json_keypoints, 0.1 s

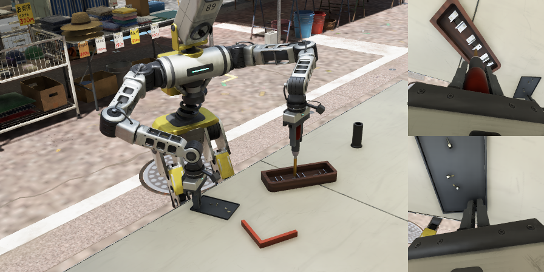R 452 -225 16, 0 0 -100, 65 -76 0, 6. L 508 163 174, 1 0 -100, 37 -93 0, 34. Base. Camera 1668 -807 930, -80 41 -43, 48 87 -6
{"right": {"points": [452.6, -224.4, 136.2, 443.8, -214.6, 16.2, 461.0, -234.6, 16.2]}, "left": {"points": [507.1, 162.7, 293.8, 518.4, 137.7, 173.9, 498.3, 188.2, 173.8]}, "base": [0.0, 0.0, 0.000]}

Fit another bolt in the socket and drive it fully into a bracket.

{"right": {"points": [454.5, -221.4, 136.2, 445.8, -211.5, 16.2, 463.1, -231.6, 16.2]}, "left": {"points": [506.9, 162.6, 294.9, 516.5, 142.2, 174.9, 500.0, 183.6, 174.8]}}
